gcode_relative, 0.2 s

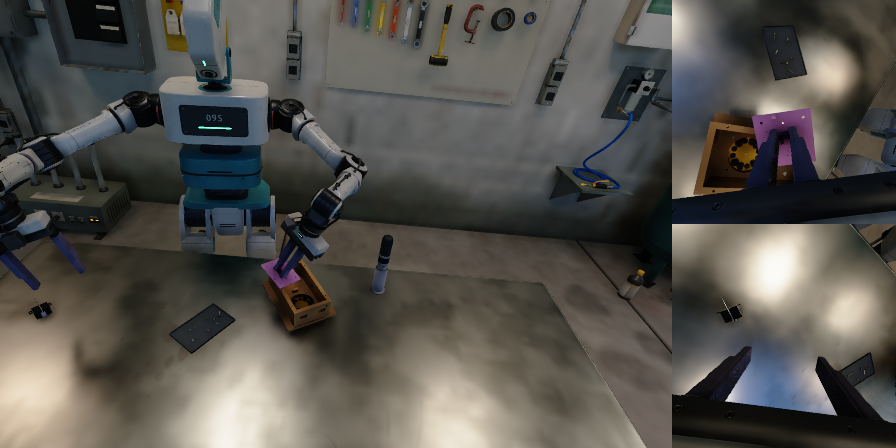R 544 -356 157, 0 29 -96, -20 94 28, 100. L 531 203 147, -10 -41 -90, -73 -59 35, 17. Base. Camera 1337 179 855, -81 17 -56, 14 99 9

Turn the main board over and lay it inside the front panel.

T1 G91 G1 X10.6 Y-43.8 Z-3.4 A-8.6 B-0.5 C4.9 S99.7
T2 G91 G1 X7.7 Y16.6 Z-3.2 A7.7 B-3.8 C-7.0 S0.1
